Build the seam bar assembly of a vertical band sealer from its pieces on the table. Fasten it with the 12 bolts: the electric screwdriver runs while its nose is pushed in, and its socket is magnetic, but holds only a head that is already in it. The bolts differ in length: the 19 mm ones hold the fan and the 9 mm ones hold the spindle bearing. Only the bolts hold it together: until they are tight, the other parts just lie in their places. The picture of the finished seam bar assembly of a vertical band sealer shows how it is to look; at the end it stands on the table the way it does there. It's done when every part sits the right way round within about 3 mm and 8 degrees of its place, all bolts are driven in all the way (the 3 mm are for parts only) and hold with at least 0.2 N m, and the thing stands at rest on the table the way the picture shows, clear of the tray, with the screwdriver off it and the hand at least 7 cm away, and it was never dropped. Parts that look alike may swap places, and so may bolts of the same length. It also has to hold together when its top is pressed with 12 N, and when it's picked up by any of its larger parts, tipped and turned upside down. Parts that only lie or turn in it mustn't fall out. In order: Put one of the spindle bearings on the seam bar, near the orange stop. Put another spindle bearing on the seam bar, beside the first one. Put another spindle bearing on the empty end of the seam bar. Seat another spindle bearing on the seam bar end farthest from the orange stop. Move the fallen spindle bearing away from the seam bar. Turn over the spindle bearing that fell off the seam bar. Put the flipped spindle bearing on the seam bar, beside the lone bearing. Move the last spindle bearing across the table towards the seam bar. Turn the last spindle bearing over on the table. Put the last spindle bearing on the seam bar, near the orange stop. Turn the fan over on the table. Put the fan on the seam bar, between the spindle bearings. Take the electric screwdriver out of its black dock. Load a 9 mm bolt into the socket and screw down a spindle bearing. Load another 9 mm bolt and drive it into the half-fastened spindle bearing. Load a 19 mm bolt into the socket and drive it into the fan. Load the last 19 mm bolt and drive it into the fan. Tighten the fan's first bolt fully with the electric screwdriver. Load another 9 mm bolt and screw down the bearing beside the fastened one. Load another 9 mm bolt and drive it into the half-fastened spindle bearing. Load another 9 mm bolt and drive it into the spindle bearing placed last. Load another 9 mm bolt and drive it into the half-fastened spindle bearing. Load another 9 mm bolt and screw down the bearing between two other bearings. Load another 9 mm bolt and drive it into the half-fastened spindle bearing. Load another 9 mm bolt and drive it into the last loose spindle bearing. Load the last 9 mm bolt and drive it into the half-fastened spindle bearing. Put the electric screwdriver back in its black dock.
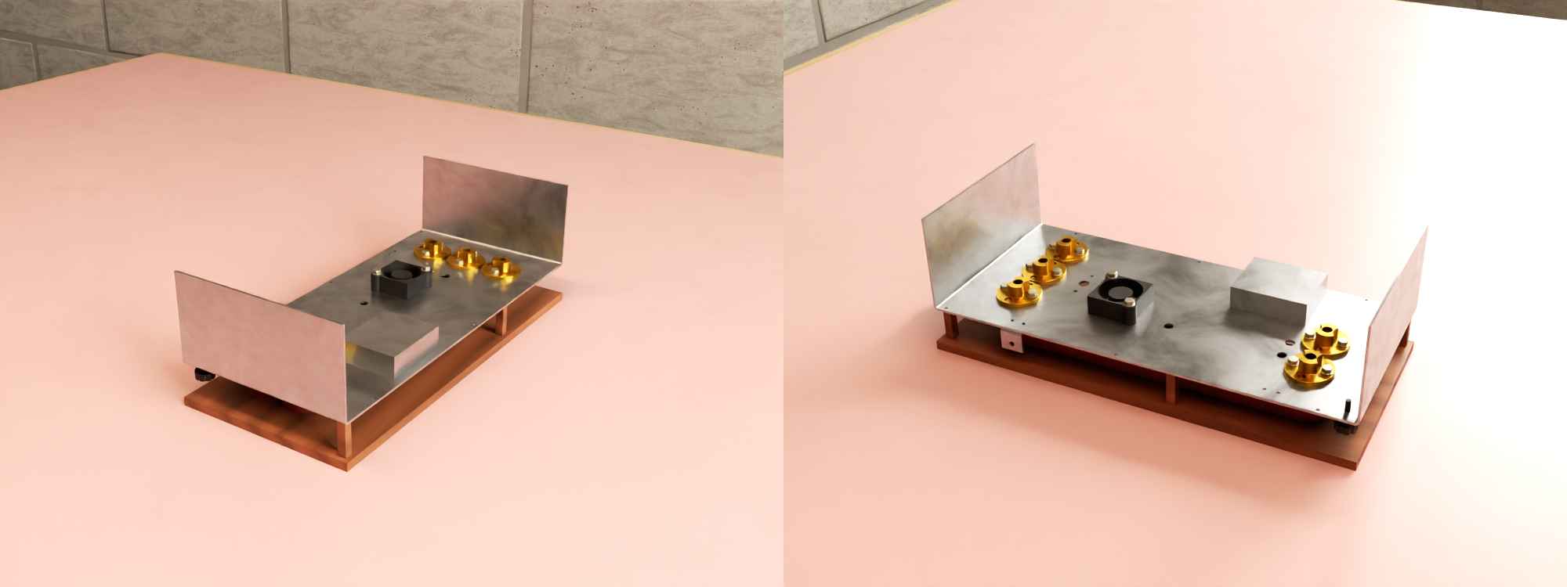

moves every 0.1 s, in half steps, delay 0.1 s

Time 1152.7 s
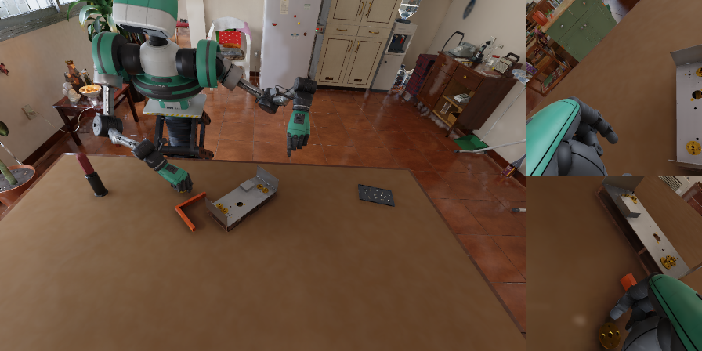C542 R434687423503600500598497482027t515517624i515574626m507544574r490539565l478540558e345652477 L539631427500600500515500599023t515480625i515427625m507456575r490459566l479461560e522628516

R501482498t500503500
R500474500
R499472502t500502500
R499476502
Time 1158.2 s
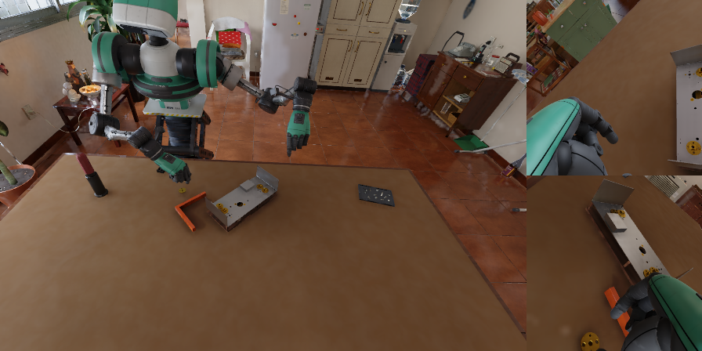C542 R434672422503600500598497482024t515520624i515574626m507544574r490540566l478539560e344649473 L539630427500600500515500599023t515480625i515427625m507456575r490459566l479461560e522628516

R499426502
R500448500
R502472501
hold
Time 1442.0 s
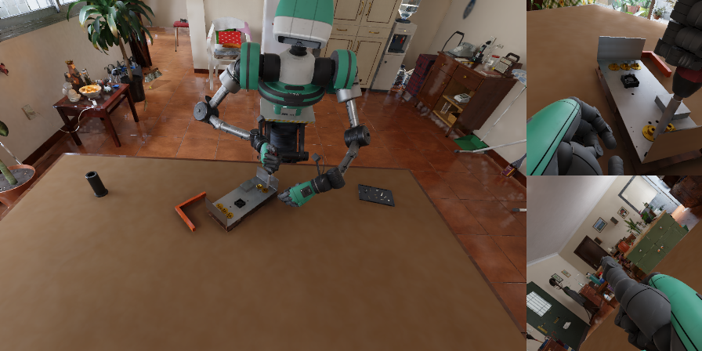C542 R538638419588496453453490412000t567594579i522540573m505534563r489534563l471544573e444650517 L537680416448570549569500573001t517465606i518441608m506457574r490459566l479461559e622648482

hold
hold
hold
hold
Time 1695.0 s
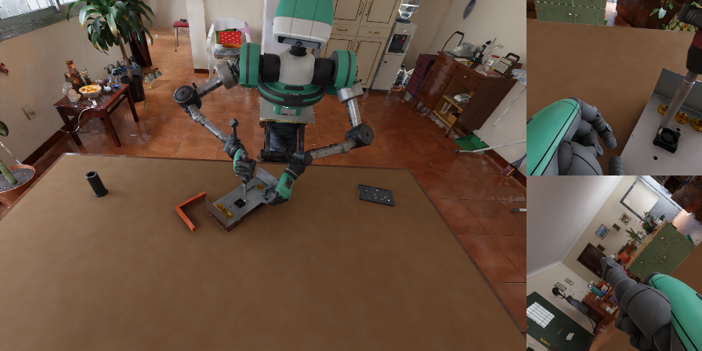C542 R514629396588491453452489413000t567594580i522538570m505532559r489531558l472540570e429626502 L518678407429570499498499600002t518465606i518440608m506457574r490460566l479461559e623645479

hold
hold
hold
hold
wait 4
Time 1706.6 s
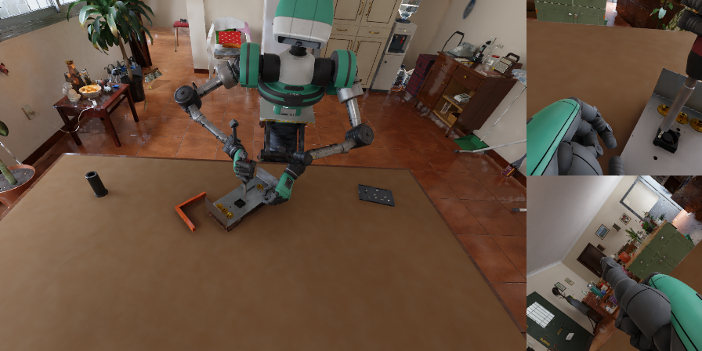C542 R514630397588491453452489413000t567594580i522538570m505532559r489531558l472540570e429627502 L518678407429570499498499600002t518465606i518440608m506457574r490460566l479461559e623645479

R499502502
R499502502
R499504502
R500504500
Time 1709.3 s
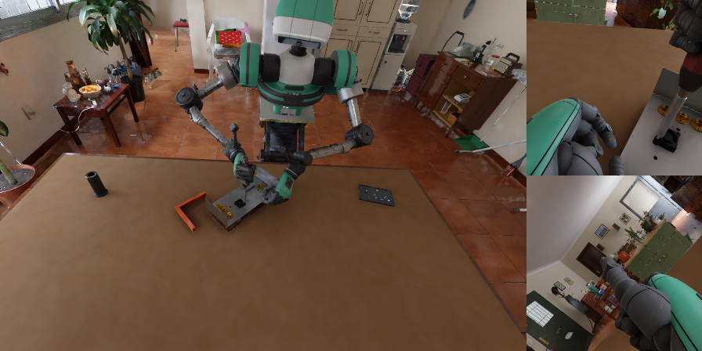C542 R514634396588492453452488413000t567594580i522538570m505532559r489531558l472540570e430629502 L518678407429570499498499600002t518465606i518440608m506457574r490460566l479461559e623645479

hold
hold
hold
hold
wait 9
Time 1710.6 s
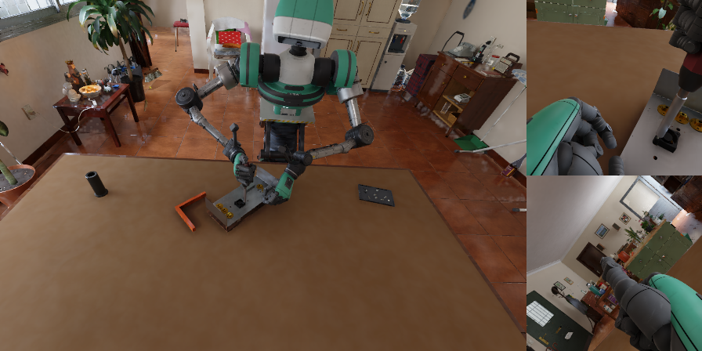C542 R514634396588492453452488413000t567594580i522538570m505532559r489531558l472540570e430629502 L518678407429570499498499600002t518465606i518440608m506457574r490460566l479461559e623645479

hold
hold
hold
hold
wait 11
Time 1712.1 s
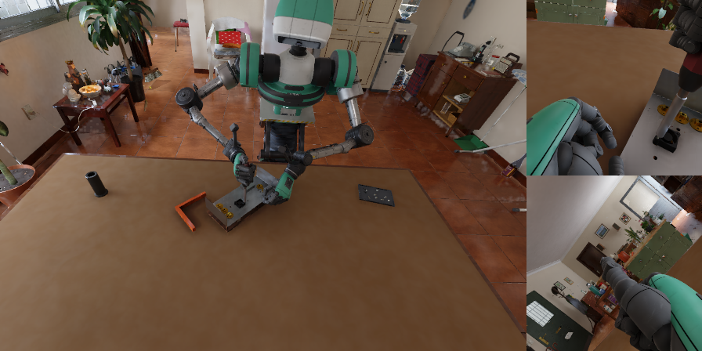C542 R514634396588492453452488413000t567594580i522538570m505532559r489531558l472540570e430629502 L518678407429570499498499600002t518465606i518440608m506457574r490460566l479461559e623645479

hold
hold
hold
hold
hold
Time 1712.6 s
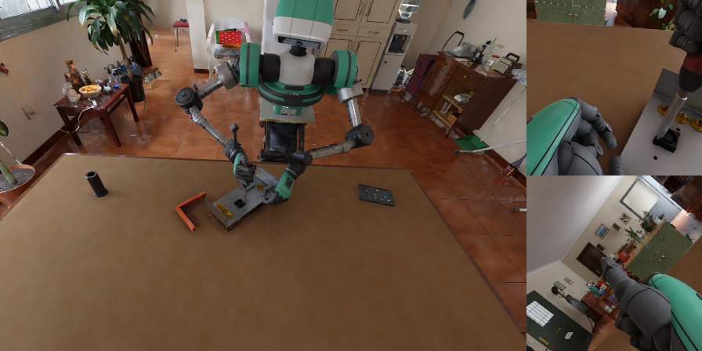C542 R514634396588492453452488413000t567594580i522538570m505532559r489531558l472540570e430629502 L518678407429570499498499600002t518465606i518440608m506457574r490460566l479461559e623645479

hold
hold
hold
hold
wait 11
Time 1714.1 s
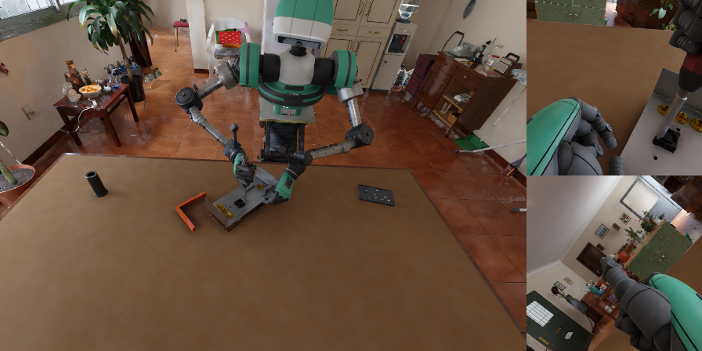C542 R514634396588492453452488413000t567594580i522538570m505532559r489531558l472540570e430629502 L518678407429570499498499600002t518465606i518440608m506457574r490460566l479461559e623645479

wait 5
R500500500
R499496502
hold
hold
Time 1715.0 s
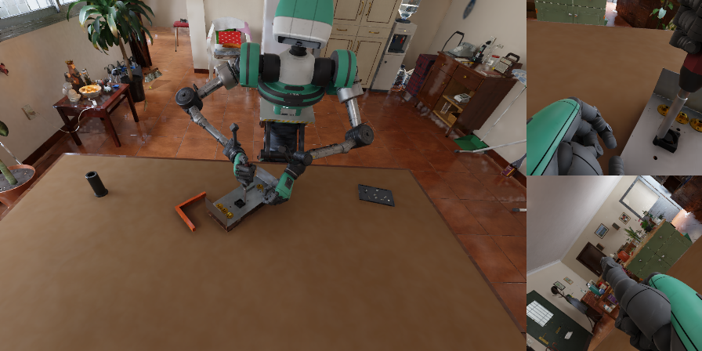C542 R514634396588492453452489413000t567594580i522538570m505532559r489531558l472540570e430628502 L518678407429570499498499600002t518465606i518440608m506457574r490460566l479461559e623645479

hold
R502500501
hold
hold
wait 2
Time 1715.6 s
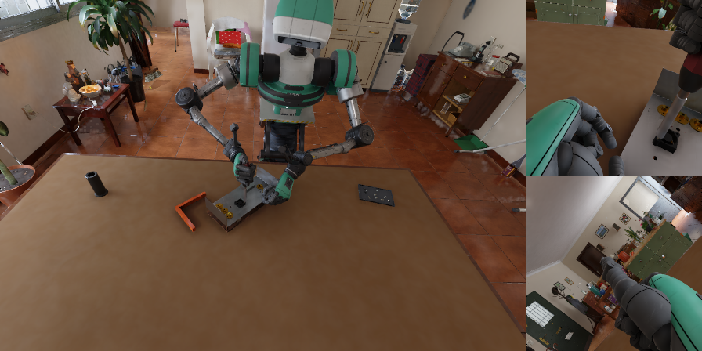C542 R514634397588491453452488413000t567594580i522538570m505532559r489531558l472540570e430629502 L518678407429570499498499600002t518465606i518440608m506457574r490460566l479461559e623645479

hold
hold
hold
hold
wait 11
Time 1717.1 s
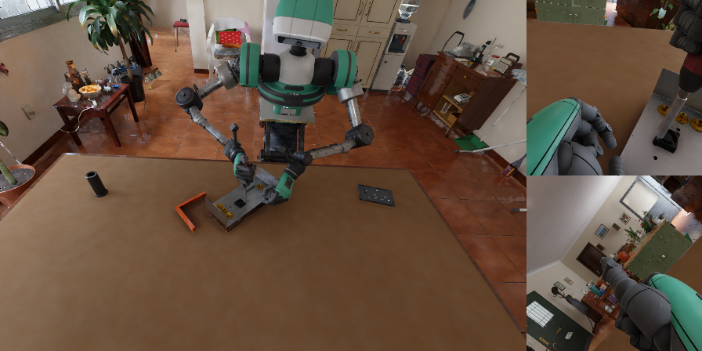C542 R514634397588492453452488413000t567594580i522538570m505532559r489531558l472540570e430629502 L518678407429570499498499600002t518465606i518440608m506457574r490460566l479461559e623645479

hold
hold
hold
hold
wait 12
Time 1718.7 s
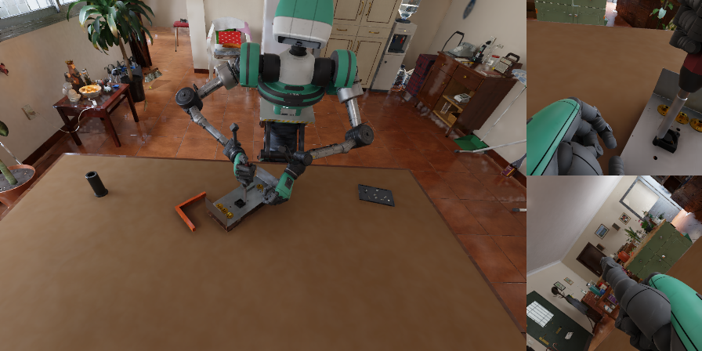C542 R514634397588492453452488413000t567594580i522538570m505532559r489531558l472540570e430629502 L518678407429570499498499600002t518465606i518440608m506457574r490460566l479461559e623645479

hold
hold
hold
hold
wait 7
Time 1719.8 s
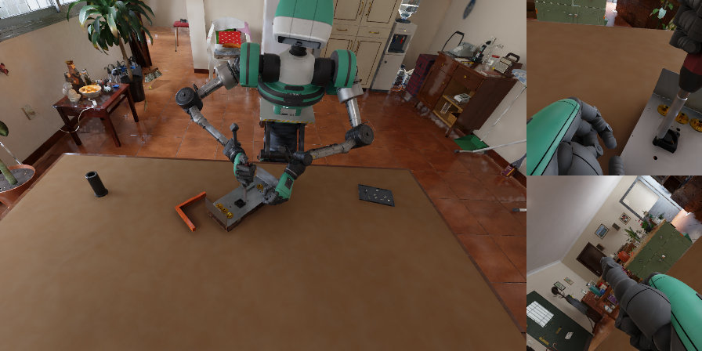C542 R514634397588492453452488413000t567594580i522538570m505532559r489531558l472540570e430629502 L518678407429570499498499600002t518465606i518440608m506457574r490460566l479461559e623645479

hold
hold
hold
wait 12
R498498499
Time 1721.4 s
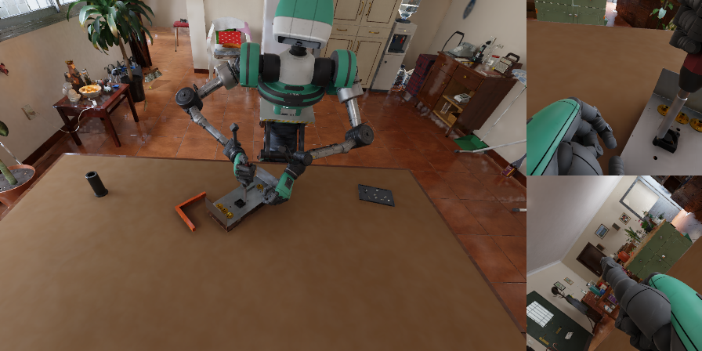C542 R514634397588492453452488413000t567594580i522538570m505532559r489531558l472540570e430629502 L518678407429570499498499600002t518465606i518440608m506457574r490460566l479461559e623645479

R497496501
hold
R498496499
R501500498
R503502499
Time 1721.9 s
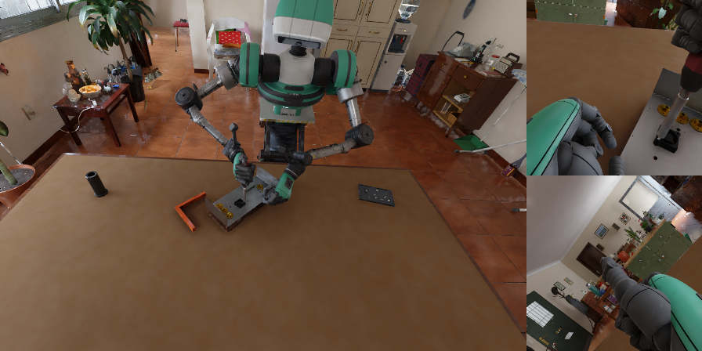C542 R514634396588491453452489413000t567594580i522538570m505532559r489531558l472540570e430628503 L518678407429570499498499600002t518465606i518440608m506457574r490460566l479461559e623645479

R502502501
hold
hold
hold
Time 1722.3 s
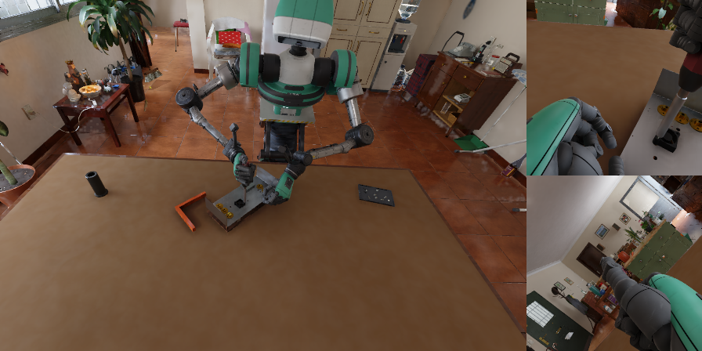C542 R514634396588492453452488413000t567594580i522538570m505532559r489531558l472540570e430629502 L518678407429570499498499600002t518465606i518440608m506457574r490460566l479461559e623645479

hold
hold
hold
hold
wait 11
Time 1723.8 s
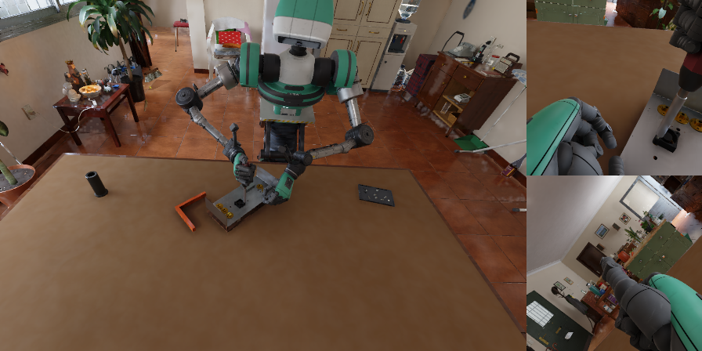C542 R514634396588492453452488413000t567594580i522538570m505532559r489531558l472540570e430629502 L518678407429570499498499600002t518465606i518440608m506457574r490460566l479461559e623645479

hold
hold
hold
hold
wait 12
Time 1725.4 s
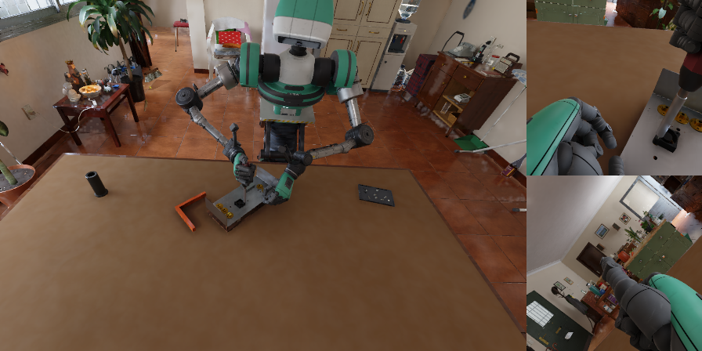C542 R514634396588492453452488413000t567594580i522538570m505532559r489531558l472540570e430629502 L518678407429570499498499600002t518465606i518440608m506457574r490460566l479461559e623645479

hold
hold
hold
hold
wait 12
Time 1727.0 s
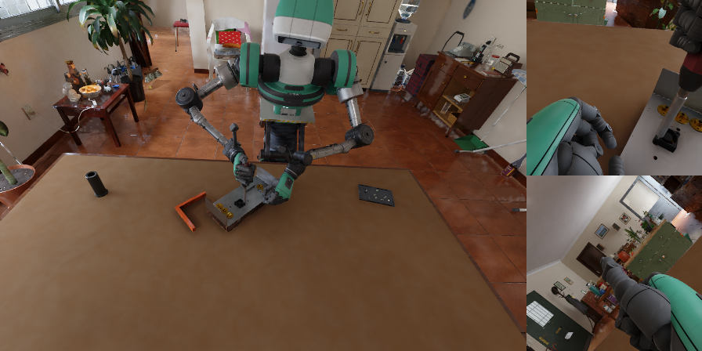C542 R514634396588492453452488413000t567594580i522538570m505532559r489531558l472540570e430629502 L518678407429570499498499600002t518465606i518440608m506457574r490460566l479461559e623645479

hold
hold
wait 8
R499498502
R499496502
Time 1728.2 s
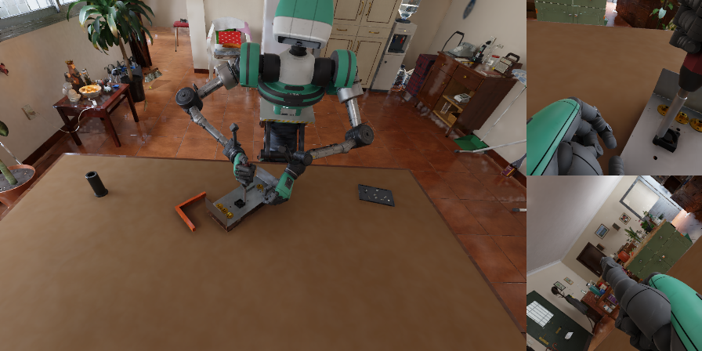C542 R514634396588492453452488413000t567594580i522538570m505532559r489531558l472540570e430629502 L518678407429570499498499600002t518465606i518440608m506457574r490460566l479461559e623645479

hold
hold
R501498503
R502500501
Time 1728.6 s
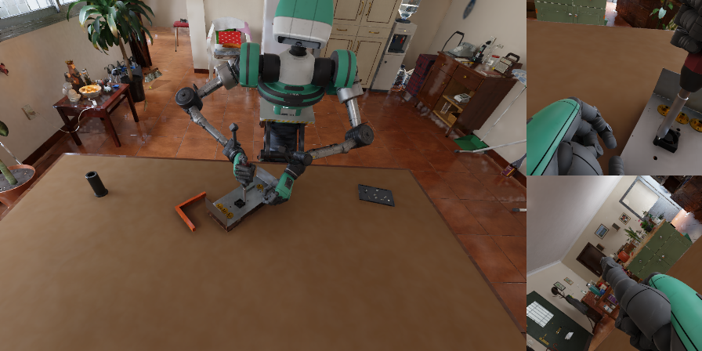C542 R514634396588491453452489413000t567594580i522538570m505532559r489531558l472540570e430628503 L518678407429570499498499600002t518465606i518440608m506457574r490460566l479461559e623645479

hold
hold
hold
hold
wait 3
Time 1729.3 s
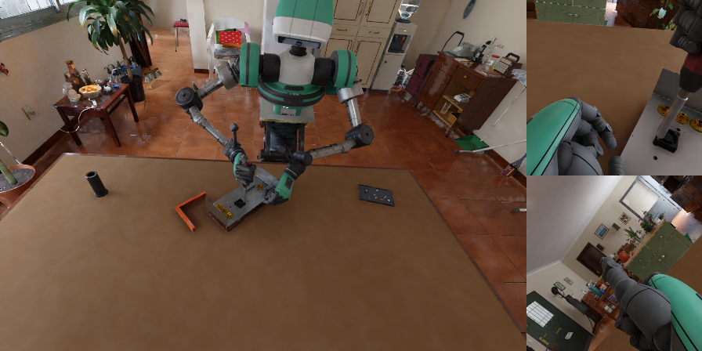C542 R514634396588492453452488413000t567594580i522538570m505532559r489531558l472540570e430629502 L518678407429570499498499600002t518465606i518440608m506457574r490460566l479461559e623645479

hold
hold
hold
hold
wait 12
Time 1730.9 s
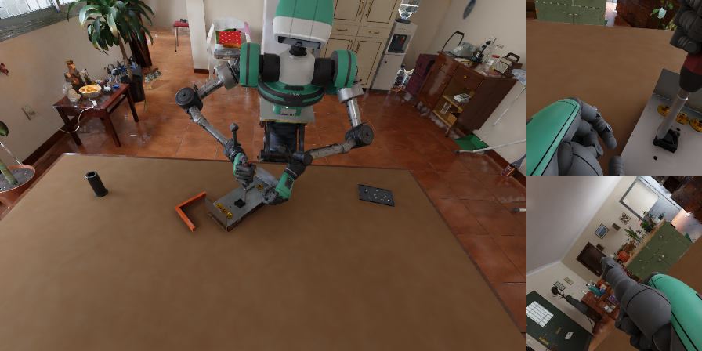C542 R514634396588492453452488413000t567594580i522538570m505532559r489531558l472540570e430629502 L518678407429570499498499600002t518465606i518440608m506457574r490460566l479461559e623645479

hold
hold
hold
hold
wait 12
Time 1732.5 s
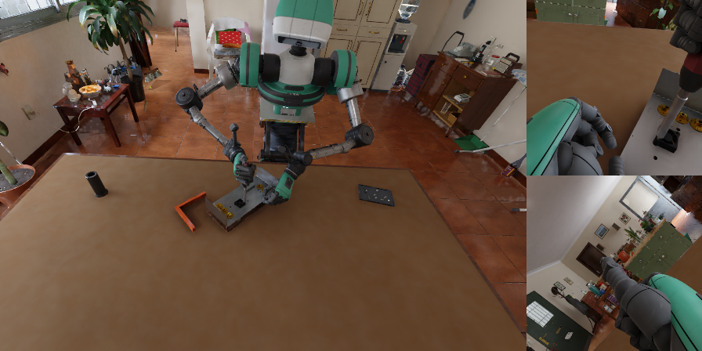C542 R514634396588492453452488413000t567594580i522538570m505532559r489531558l472540570e430629502 L518678407429570499498499600002t518465606i518440608m506457574r490460566l479461559e623645479

hold
hold
hold
hold
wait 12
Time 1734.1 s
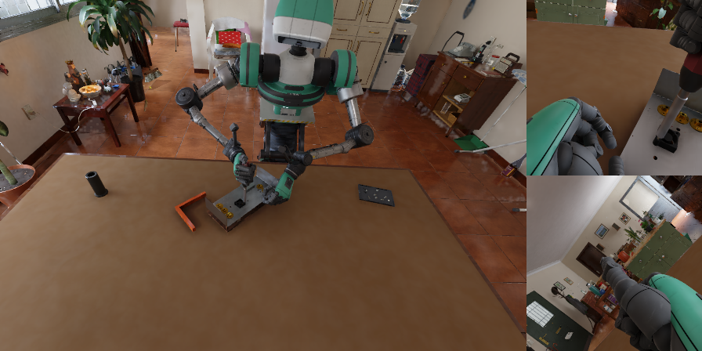C542 R514634396588492453452488413000t567594580i522538570m505532559r489531558l472540570e430629502 L518678407429570499498499600002t518465606i518440608m506457574r490460566l479461559e623645479

hold
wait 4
R502502501e498496496
R503506499
R503508499
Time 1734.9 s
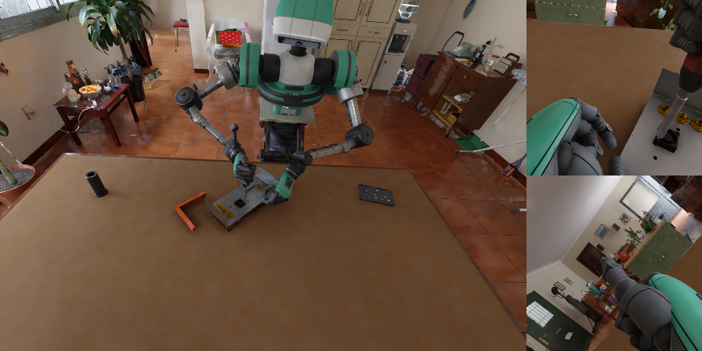C542 R514634397588492453452488413000t567594580i522538570m505532559r489531558l472540570e430628502 L518678407429570499498499600002t518465606i518440608m506457574r490460566l479461559e623645479

R501512498 L500498500
R500514500r499501497
R502514501
hold
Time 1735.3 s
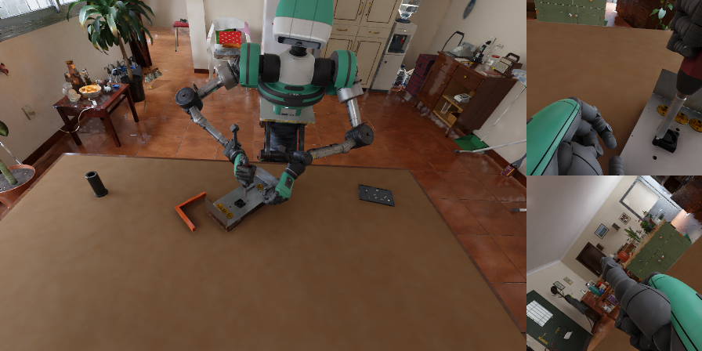C542 R514635396588492453452488413000t567594580i522538570m505532559r489531558l472540570e430628502 L518678408429570499498500600002t518465606i518440608m506457574r490460566l479461559e623645479

R500510500
hold
hold
hold
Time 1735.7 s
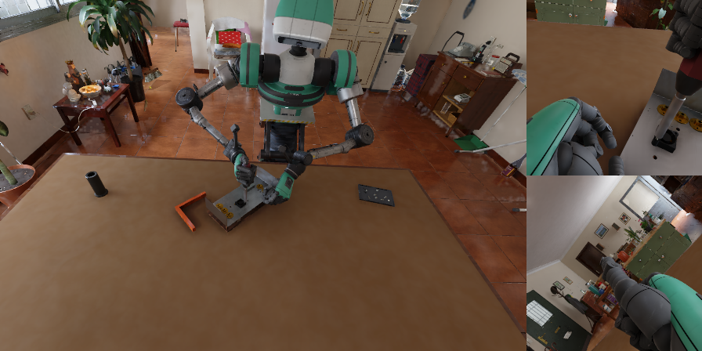C542 R515635396588492453452488413000t567594580i522538570m505532559r489530558l472540570e430629502 L518678408429570499498499600002t518465606i518440608m506457574r490460566l479461559e623645479

hold
hold
hold
hold
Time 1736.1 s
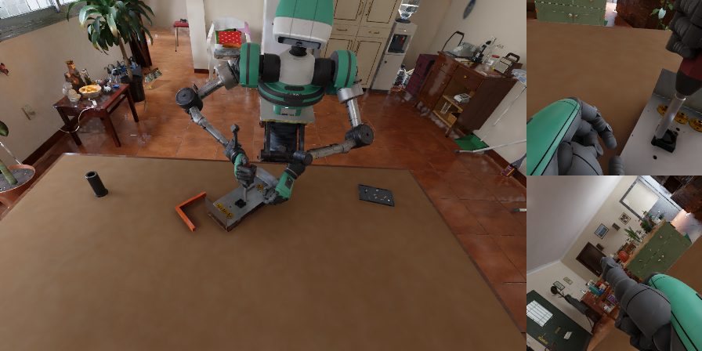C542 R515635396588492453452488413000t567594580i522538570m505532559r489530558l472540570e430629502 L518678408429570499498499600002t518465606i518440608m506457574r490460566l479461559e623645479

hold
R498512499
R498510499
R497504501
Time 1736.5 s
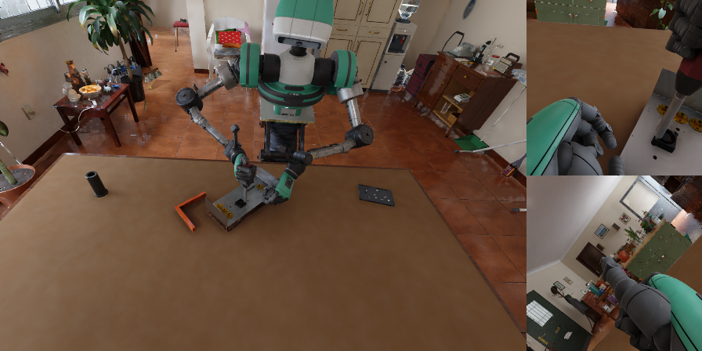C542 R515635396588492453452488413000t567594580i522538570m505532559r489530558l472540570e431629502 L518678408429570499498499600002t518465606i518440608m506457574r490460566l479461559e623645479

R496498502
R494492501
R496486499
R497480501
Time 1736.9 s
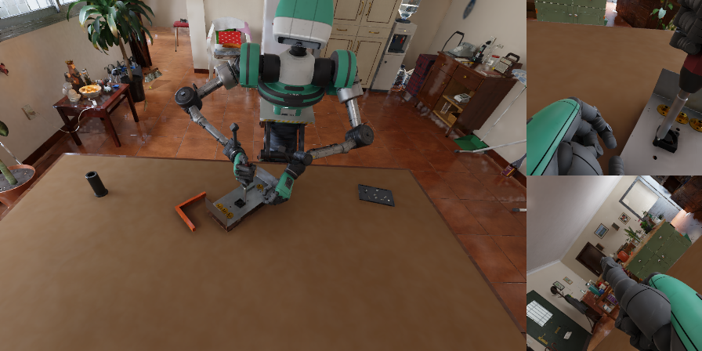C542 R514634397588492453452489413000t567594580i522538570m505532559r488530558l472540570e430628502 L518678407429570499498499600002t518465606i518440608m506457574r490460566l479461559e623645479

R500474500
R502482501
hold
hold
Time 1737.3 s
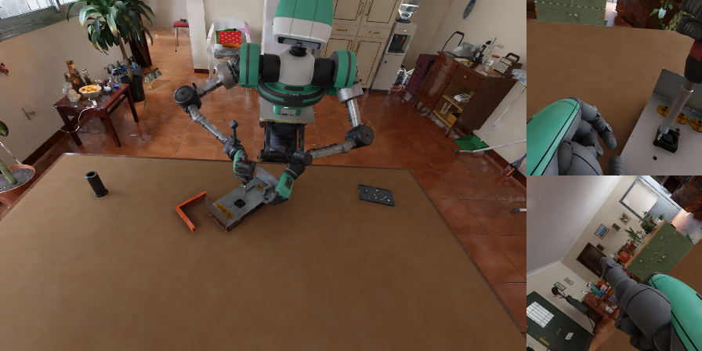C542 R514631397588491453452489413000t567594580i522538570m505532559r488530558l472540570e429627502 L518678407429570499498499600002t518465606i518440608m506457574r490460566l479461559e623645479

hold
R499498502
hold
hold
R500498500
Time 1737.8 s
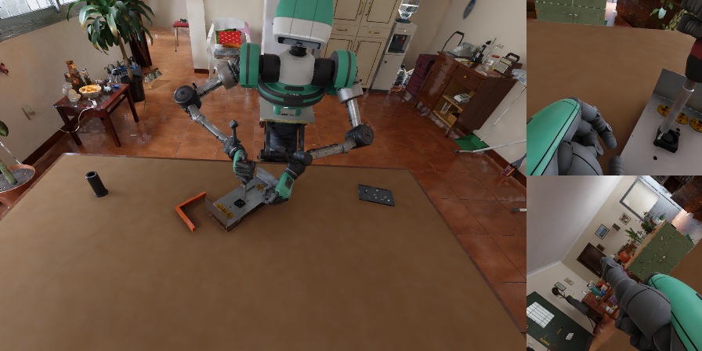C542 R514630397588491453452489413000t567594580i522538570m505532559r488530558l472540570e429626502 L518678407429570499498499600002t518465606i518440608m506457574r490460566l479461559e623645479

hold
hold
hold
hold
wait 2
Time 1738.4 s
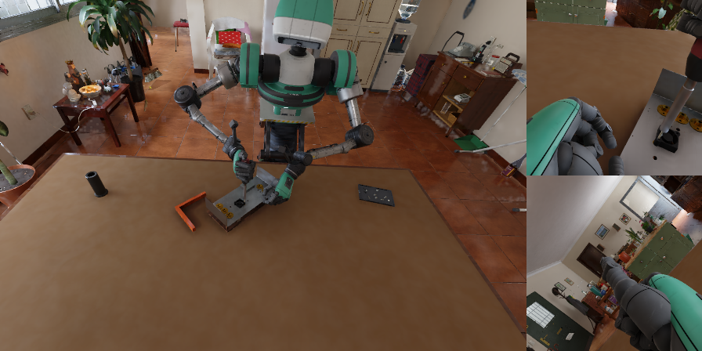C542 R514630396588491453452489413000t567594580i522538570m505532559r488530558l472540570e429626502 L518678407429570499498499600002t518465606i518440608m506457574r490460566l479461559e623645479

hold
hold
hold
hold
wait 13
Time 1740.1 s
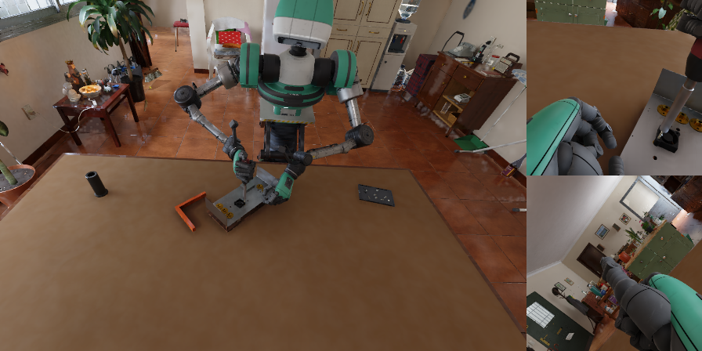C542 R514630396588491453452489413000t567594580i522538570m505532559r488530558l472540570e429626502 L518678407429570499498499600002t518465606i518440608m506457574r490460566l479461559e623645479

hold
hold
hold
hold
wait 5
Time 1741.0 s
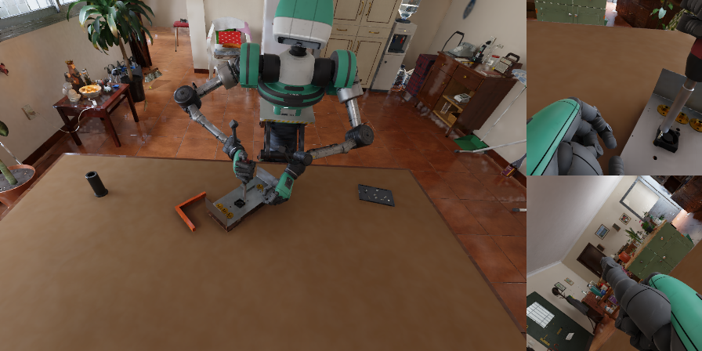C542 R514630396588491453452489413000t567594580i522538570m505532559r488530558l472540570e429626502 L518678407429570499498499600002t518465606i518440608m506457574r490460566l479461559e623645479

hold
hold
hold
hold
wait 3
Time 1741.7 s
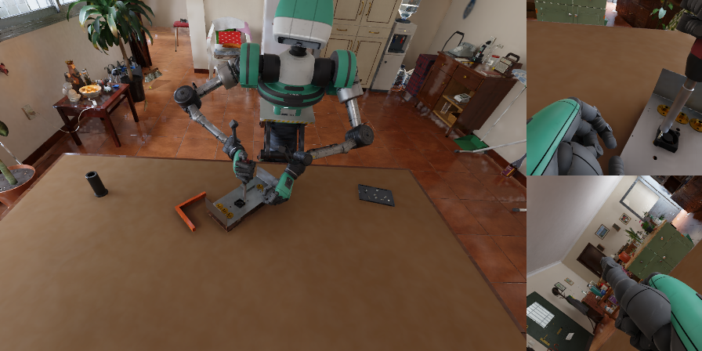C542 R514630396588491453452489413000t567594580i522538570m505532559r488530558l472540570e429626502 L518678407429570499498499600002t518465606i518440608m506457574r490460566l479461559e623645479

hold
hold
hold
hold
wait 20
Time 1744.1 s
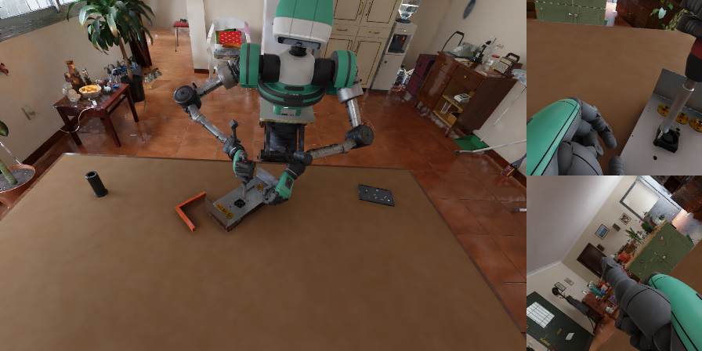C542 R514630396588491453452489413000t567594580i522538570m505532559r488530558l472540570e429626502 L518678407429570499498499600002t518465606i518440608m506457574r490460566l479461559e623645479

hold
hold
hold
hold
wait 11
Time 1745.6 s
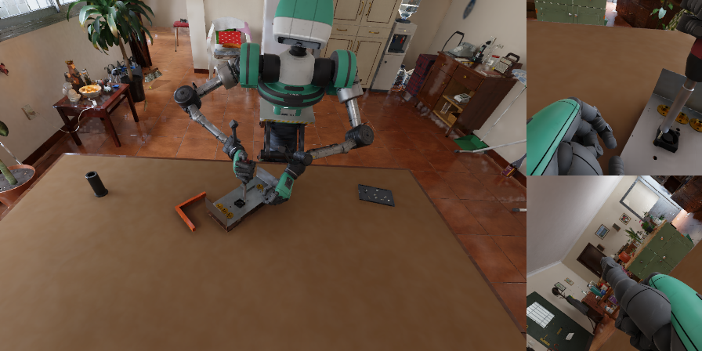C542 R514630396588491453452489413000t567594580i522538570m505532559r488530558l472540570e429626502 L518678407429570499498499600002t518465606i518440608m506457574r490460566l479461559e623645479

hold
hold
hold
hold
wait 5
